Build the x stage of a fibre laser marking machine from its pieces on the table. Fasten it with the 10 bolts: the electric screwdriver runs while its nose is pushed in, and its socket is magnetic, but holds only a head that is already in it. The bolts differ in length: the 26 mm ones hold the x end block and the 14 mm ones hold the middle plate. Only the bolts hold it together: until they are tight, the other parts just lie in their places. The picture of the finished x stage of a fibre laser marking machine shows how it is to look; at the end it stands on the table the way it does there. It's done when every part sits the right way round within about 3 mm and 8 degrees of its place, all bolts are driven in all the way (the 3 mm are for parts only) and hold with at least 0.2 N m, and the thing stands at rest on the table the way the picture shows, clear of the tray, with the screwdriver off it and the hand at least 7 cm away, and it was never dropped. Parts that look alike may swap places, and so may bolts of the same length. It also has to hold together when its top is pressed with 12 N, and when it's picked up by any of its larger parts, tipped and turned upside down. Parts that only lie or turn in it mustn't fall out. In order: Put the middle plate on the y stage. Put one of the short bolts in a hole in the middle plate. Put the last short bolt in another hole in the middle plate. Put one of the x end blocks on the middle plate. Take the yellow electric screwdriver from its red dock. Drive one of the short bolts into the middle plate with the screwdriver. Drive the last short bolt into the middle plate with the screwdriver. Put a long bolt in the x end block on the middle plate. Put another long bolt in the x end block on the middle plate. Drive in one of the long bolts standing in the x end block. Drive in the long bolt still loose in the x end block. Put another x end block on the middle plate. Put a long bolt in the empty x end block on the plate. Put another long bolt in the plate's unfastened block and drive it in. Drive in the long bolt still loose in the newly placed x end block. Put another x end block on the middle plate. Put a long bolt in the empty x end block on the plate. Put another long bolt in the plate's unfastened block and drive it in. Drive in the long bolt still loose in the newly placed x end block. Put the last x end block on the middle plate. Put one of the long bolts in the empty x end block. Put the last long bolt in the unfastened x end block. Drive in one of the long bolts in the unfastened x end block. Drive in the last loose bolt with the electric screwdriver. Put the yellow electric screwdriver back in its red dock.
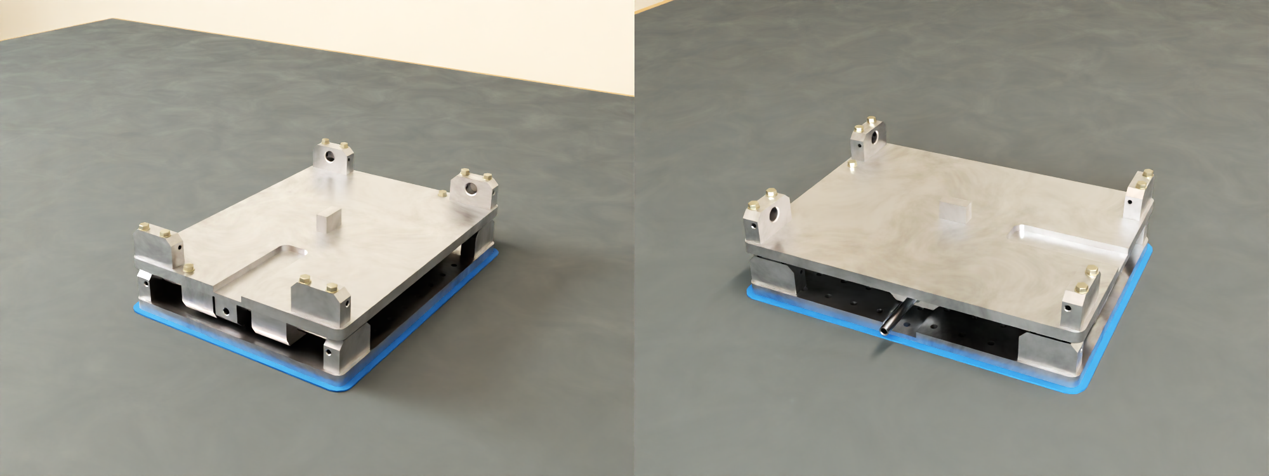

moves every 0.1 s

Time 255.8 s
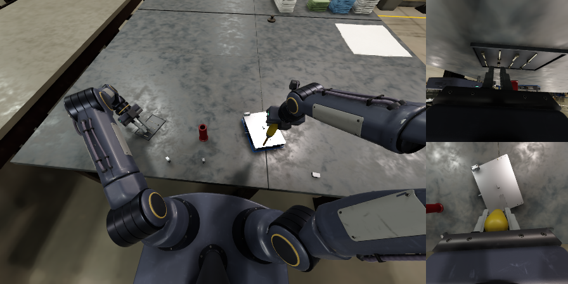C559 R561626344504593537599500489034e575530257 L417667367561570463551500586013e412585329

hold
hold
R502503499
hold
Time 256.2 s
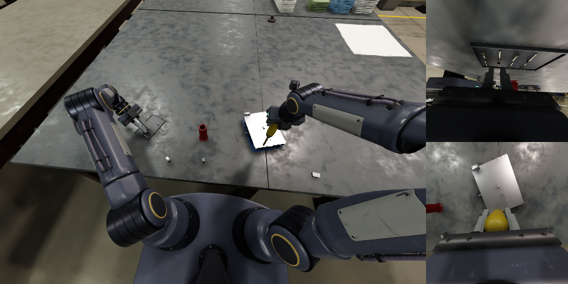C559 R561626344504593537599501489034e575530257 L417667367561570463551500586013e412585329

R502504499
hold
R501504499
hold
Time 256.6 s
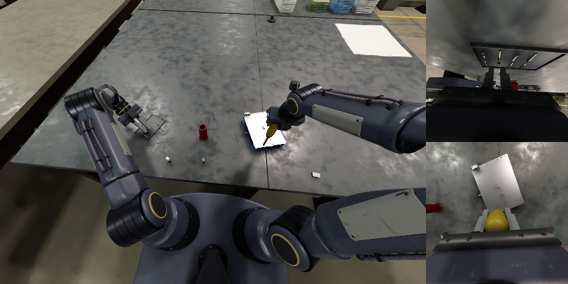C559 R561626345504593537599501489034e575530258 L417667367561570463551500586013e412585329

hold
R502504499
hold
hold
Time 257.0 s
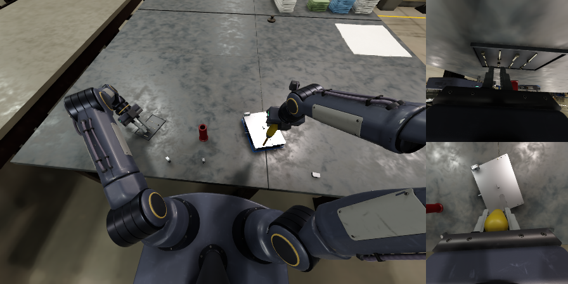C559 R562626345504593537599501489034e575530258 L417667367561570463551500586013e412585329

R501505499
hold
R501504499
hold
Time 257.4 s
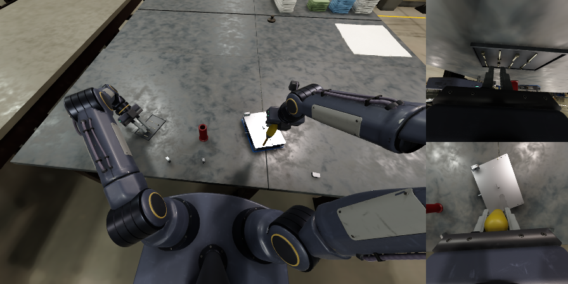C559 R561627345504593537599500489034e575530258 L417667367561570463551500586013e412585329

hold
R502504499
hold
R502505499
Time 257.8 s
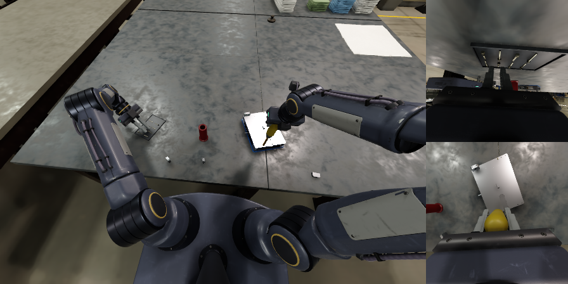C559 R562627345504593537599501489034e575530258 L417667367561570463551500586013e412585329

hold
R501504499
hold
hold
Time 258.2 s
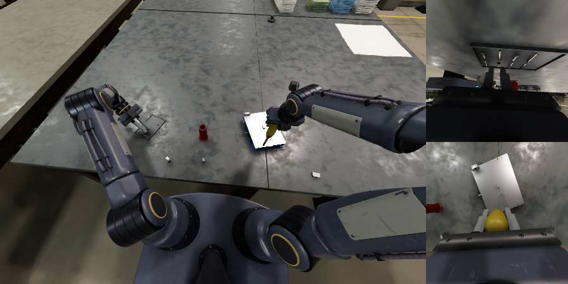C559 R561627345504593537599500489034e575530258 L417667367561570463551500586013e412585329

R502504499
R502505499
hold
R501504499
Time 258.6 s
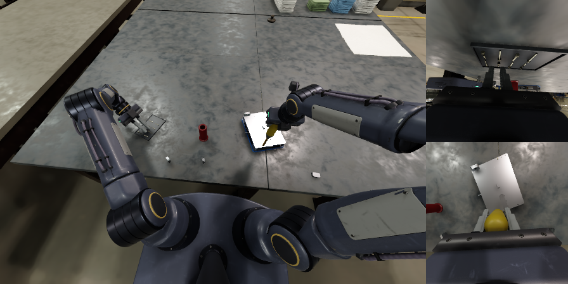C559 R562627345504593538599501489034e575530258 L417667367561570463551500586013e412585329

hold
hold
R502505499
hold
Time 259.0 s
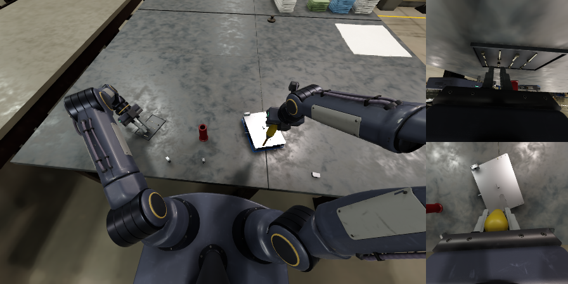C559 R562627345504593538599501489034e575530258 L417667367561570463551500586013e412585329

hold
hold
hold
hold
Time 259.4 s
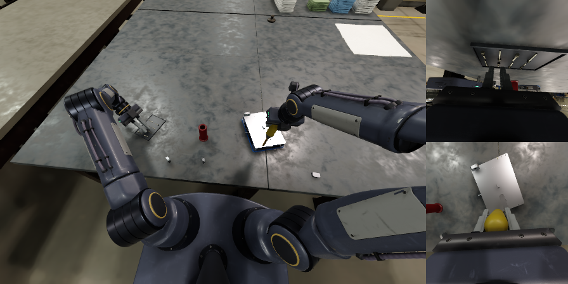C559 R562627345504593537599501489034e575530258 L417667367561570463551500586013e412585329

hold
hold
hold
hold
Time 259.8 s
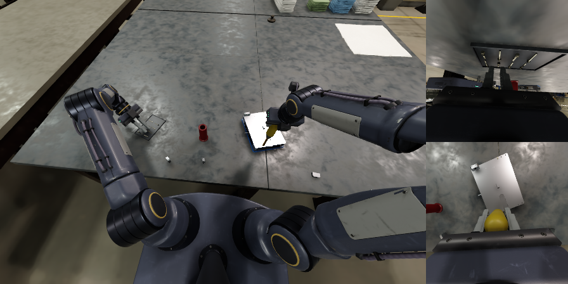C559 R562627345504593537599501489034e575530258 L417667367561570463551500586013e412585329

R501504499
hold
hold
hold
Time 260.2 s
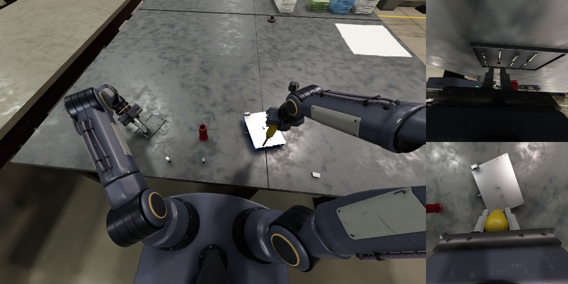C559 R561627345504593538599500489034e575530258 L417667367561570463551500586013e412585329

hold
hold
hold
hold
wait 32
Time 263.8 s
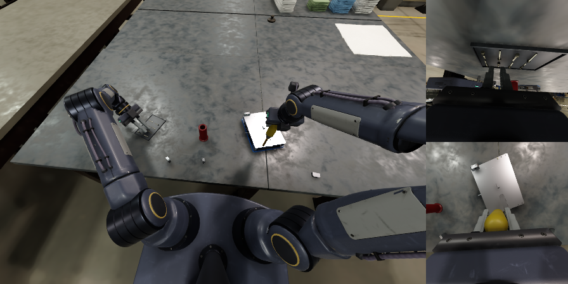C559 R561627345504593538599500489034e575530258 L417667367561570463551500586013e412585329

hold
hold
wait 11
R502501498
R502493498
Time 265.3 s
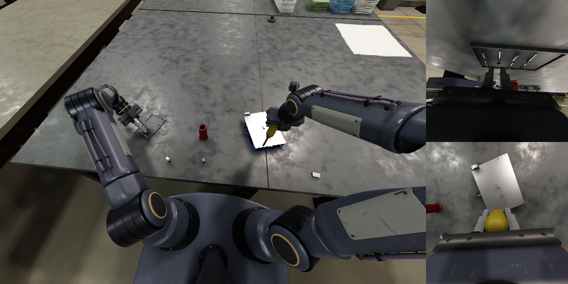C559 R562627344504593538599501489034e575530258 L417667367561570463551500586013e412585329

R503485503
R504479516
R506477529
R507484537
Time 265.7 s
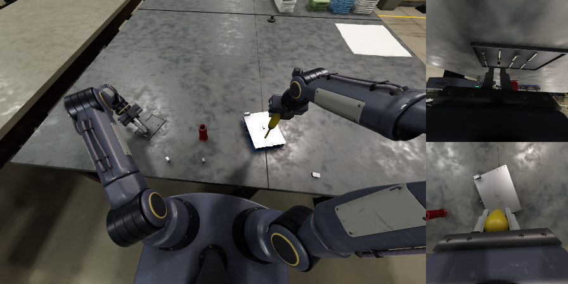C559 R563619353504593537599500489034e574531260 L417667367561570463551500586013e412585329

R508490542500500500500
R509493544
R509495544
R508496543
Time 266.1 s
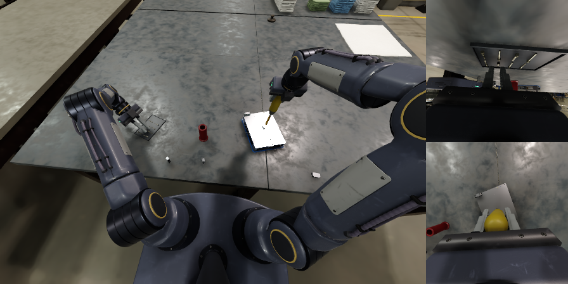C559 R566617369504593537599500489034e570533275 L417667367561570463551500586013e412585329

R508497546
R507500545
R507503542
R507507535
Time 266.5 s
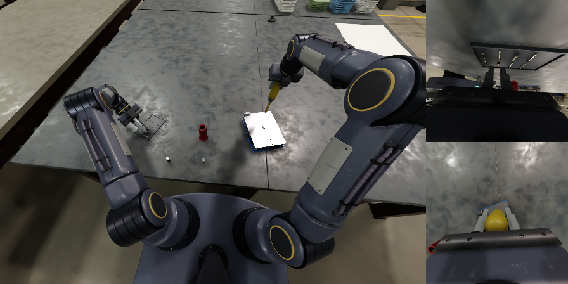C559 R570618391504593537599500489034e567540291 L417667367561570463551500586013e412585329

R505509523
R503509510
R501507502
R500504498
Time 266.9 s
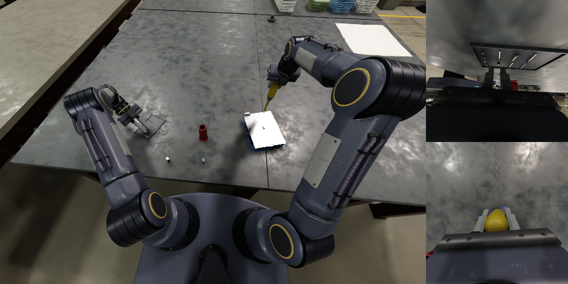C559 R571623395504593537599500489034e567545298 L417667367561570463551500586013e412585329

R500501498
hold
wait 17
R501499499
R500503498
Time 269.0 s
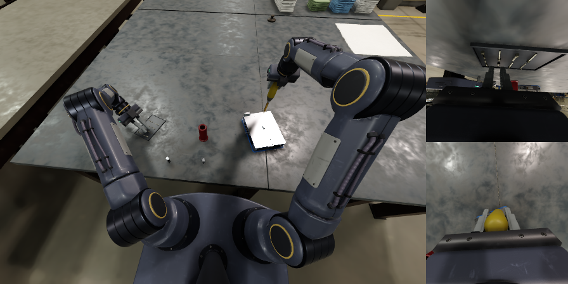C559 R571623395504593537599500489034e567545298 L417667367561570463551500586013e412585329

R499506497
R500508497
R500510498
hold
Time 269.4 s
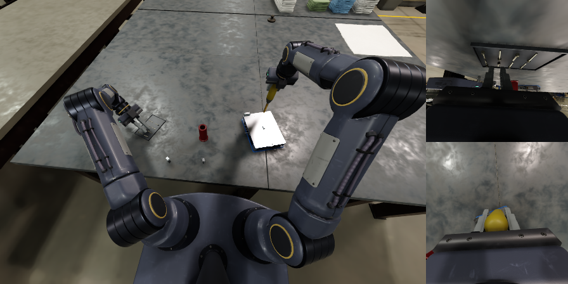C559 R571626395505593538599500489034e567545299 L417667367561570463551500586013e412585329

R500506499
hold
hold
hold
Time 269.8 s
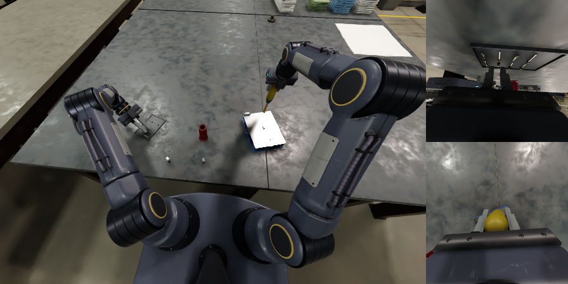C559 R570626395504593537599500489034e566545299 L417667367561570463551500586013e412585329

R501504498
hold
R501505499
hold
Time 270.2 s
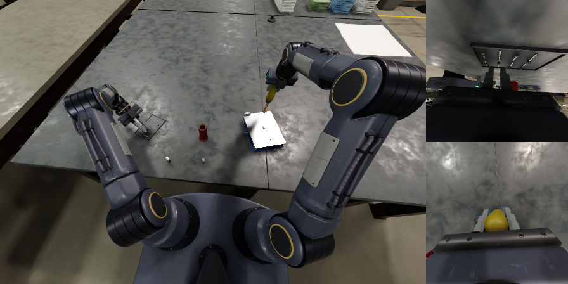C559 R571626395504593537599500489034e567545299 L417667367561570463551500586013e412585329

hold
hold
hold
R500505499
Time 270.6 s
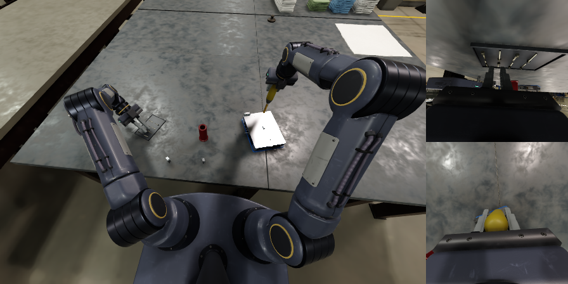C559 R571626395504593537599500489034e567545299 L417667367561570463551500586013e412585329

R500506499
hold
R501506498
R501507498
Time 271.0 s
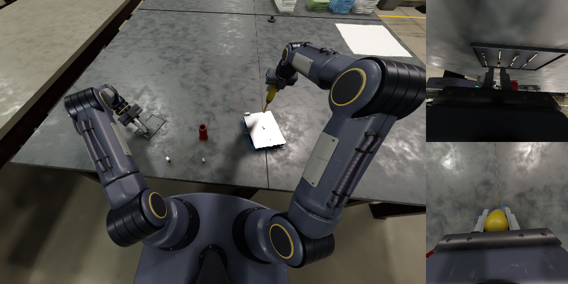C559 R571626395504593538599500489034e567545299 L417667367561570463551500586013e412585329

hold
hold
hold
hold
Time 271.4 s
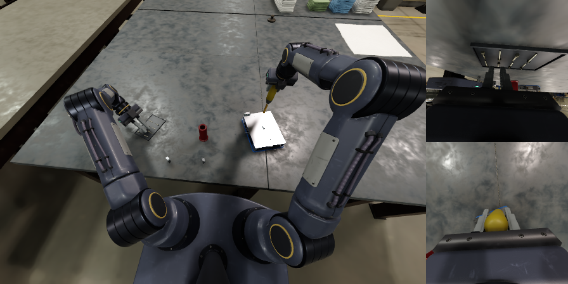C559 R571627395504593538599500489034e567545299 L417667367561570463551500586013e412585329

hold
hold
hold
hold
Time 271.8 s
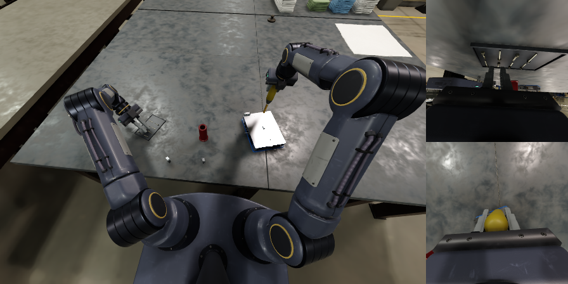C559 R571627395504593538599500489034e567545299 L417667367561570463551500586013e412585329

hold
R500507499
hold
hold
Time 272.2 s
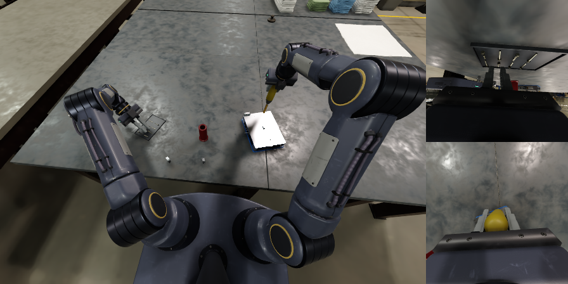C559 R570627395504593537599500489034e567545299 L417667367561570463551500586013e412585329

R501506499
hold
hold
R500507499
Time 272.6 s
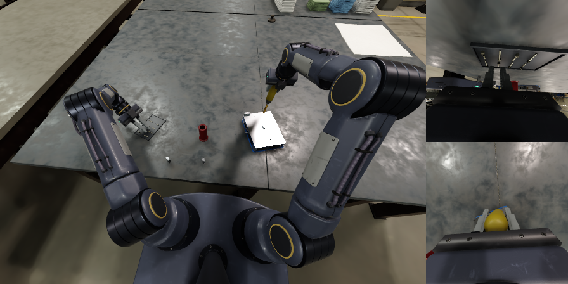C559 R571627395504593537599500489034e567546299 L417667367561570463551500586013e412585329

hold
hold
hold
hold
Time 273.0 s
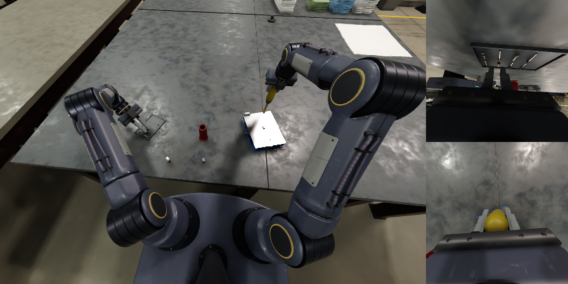C559 R570627395504593537599500489034e566546300 L417667367561570463551500586013e412585329

hold
hold
hold
hold
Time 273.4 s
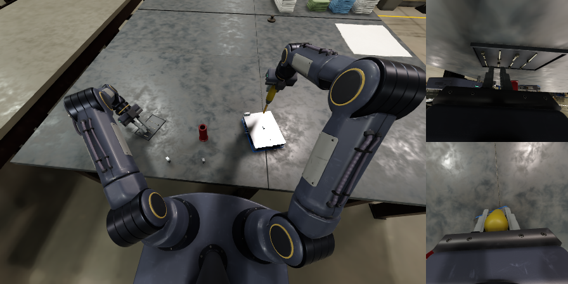C559 R570627395504593537599500489034e566546300 L417667367561570463551500586013e412585329

R501507498
hold
hold
hold
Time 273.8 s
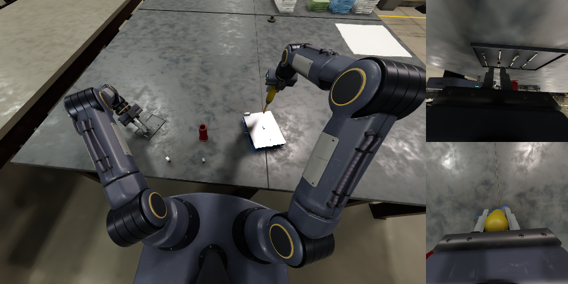C559 R571627395504593538599500489034e567545299 L417667367561570463551500586013e412585329

R500506499
hold
hold
R501506499500500501500
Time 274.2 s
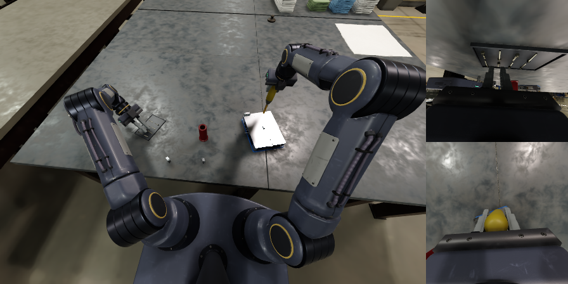C559 R570627395504593538599500490034e567546299 L417667367561570463551500586013e412585329

hold
Re506504503
hold
hold
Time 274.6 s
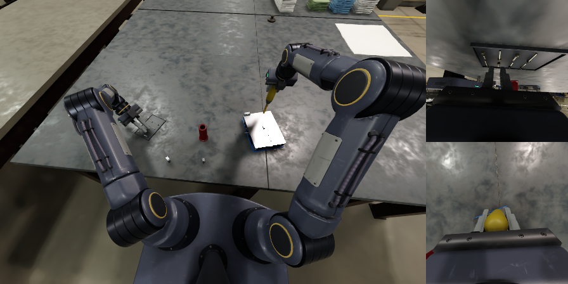C559 R571627395504593537599500489034e568546299 L417667367561570463551500586013e412585329

hold
hold
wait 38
L501502500
L502505501
